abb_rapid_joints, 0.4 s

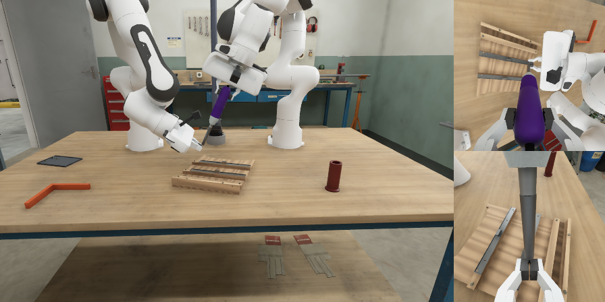R joints -16 18 44 142 93 38 29, 447 -60 888, 0 82 -57, 100 0 0, 1. L joints 13 -13 23 139 37 44 10, 445 35 1072, 0 -42 -91, 0 -91 42, 33. Camera 1343 5 1186, -94 4 -33, 4 100 0
T_ROB_R: MoveAbsJ [-16.4,17.7,43.6,142.4,92.8,37.5,29.0], vmax, fine, tool0;
T_ROB_R: g_MoveTo 1.4;
T_ROB_L: MoveAbsJ [12.7,-12.7,22.7,139.0,37.5,43.6,10.1], vmax, fine, tool0;
T_ROB_L: g_MoveTo 33.4;

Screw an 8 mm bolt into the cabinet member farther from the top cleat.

T_ROB_R: MoveAbsJ [-16.4,18.0,43.5,142.3,92.9,37.7,28.5], vmax, fine, tool0;
T_ROB_R: g_MoveTo 3.3;
T_ROB_L: MoveAbsJ [12.8,-12.6,22.7,139.1,38.0,43.2,9.7], vmax, fine, tool0;
T_ROB_L: g_MoveTo 0.1;
